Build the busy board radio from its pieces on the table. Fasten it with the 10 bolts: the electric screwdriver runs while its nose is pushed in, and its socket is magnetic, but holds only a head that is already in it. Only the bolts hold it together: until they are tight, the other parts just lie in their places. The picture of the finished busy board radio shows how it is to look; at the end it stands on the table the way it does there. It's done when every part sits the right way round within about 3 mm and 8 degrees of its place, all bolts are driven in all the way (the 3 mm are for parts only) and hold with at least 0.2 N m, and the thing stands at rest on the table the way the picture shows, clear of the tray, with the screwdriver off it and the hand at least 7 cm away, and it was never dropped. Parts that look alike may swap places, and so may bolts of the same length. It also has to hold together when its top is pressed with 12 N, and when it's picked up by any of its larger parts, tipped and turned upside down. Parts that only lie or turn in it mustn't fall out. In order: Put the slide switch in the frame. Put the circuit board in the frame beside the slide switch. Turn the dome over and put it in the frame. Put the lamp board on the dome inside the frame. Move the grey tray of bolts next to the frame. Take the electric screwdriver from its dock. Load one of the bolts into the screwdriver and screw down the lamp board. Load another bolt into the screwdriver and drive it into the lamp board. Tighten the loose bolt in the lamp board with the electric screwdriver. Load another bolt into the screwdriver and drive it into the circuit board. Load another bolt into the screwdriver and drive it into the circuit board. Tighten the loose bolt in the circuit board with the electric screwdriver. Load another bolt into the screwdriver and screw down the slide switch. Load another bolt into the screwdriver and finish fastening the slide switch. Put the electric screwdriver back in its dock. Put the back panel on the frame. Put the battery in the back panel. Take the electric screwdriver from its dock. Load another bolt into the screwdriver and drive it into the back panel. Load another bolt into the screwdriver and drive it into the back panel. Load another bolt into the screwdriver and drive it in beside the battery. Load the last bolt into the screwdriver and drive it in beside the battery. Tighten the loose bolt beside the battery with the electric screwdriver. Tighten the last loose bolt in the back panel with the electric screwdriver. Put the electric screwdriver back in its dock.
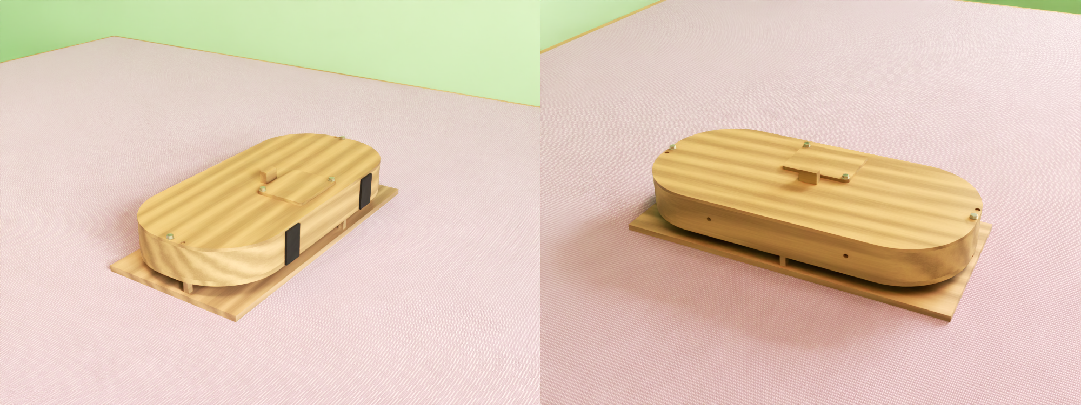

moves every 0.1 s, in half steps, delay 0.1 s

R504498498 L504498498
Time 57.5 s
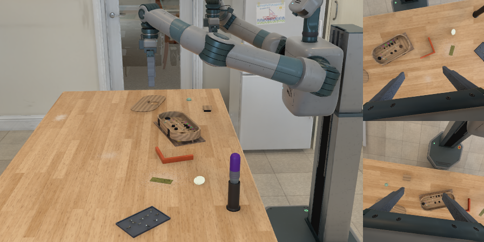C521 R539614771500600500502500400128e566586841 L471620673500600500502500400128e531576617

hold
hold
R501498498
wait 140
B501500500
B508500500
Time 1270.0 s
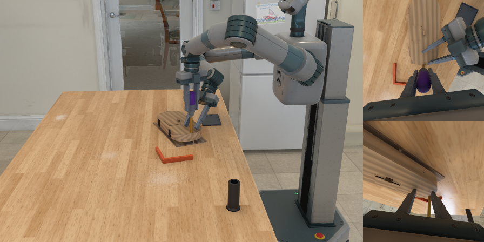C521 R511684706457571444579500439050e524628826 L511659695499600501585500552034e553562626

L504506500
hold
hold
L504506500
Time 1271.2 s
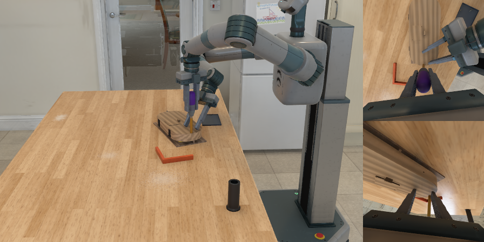C521 R511684706457571444579500439050e524628826 L511659695499600501585500552034e553562626

L504502500
L504506500
L504510500
L504510500
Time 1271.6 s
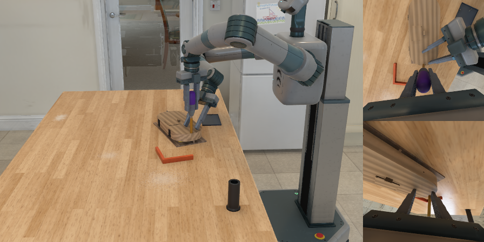C521 R511684706457571444579500439050e524628826 L511659695499600501585500552034e553562626

hold
hold
hold
hold
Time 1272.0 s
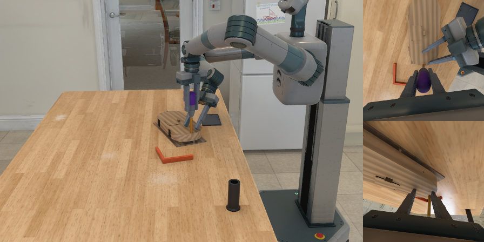C521 R511684706457571444579500439050e524628826 L511660695499600501585500552034e553562626

L503504499
L503498499
L503494499
hold
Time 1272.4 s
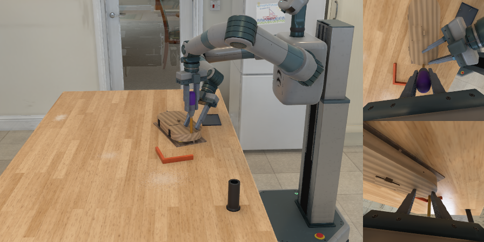C521 R511684706457571444579500439050e524628826 L511659695499600501585500552034e553562626

L504498500
hold
hold
hold
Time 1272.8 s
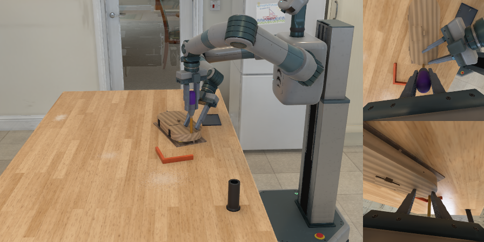C521 R511684706457571444579500439050e524628826 L511659695499600501585500552034e553562626

hold
hold
hold
hold
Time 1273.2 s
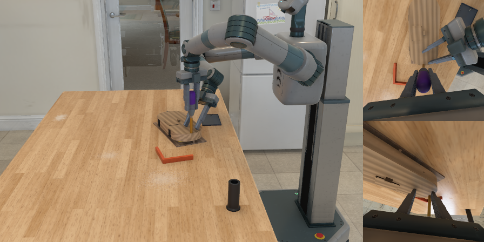C521 R511684706457571444579500439050e524628826 L511659695499600501585500552034e553562626

hold
hold
hold
hold
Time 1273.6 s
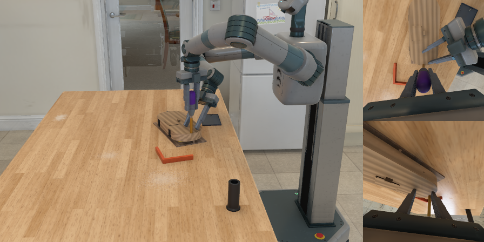C521 R511684706457571444579500439050e524628826 L511659695499600501585500552034e553562626

hold
hold
hold
hold
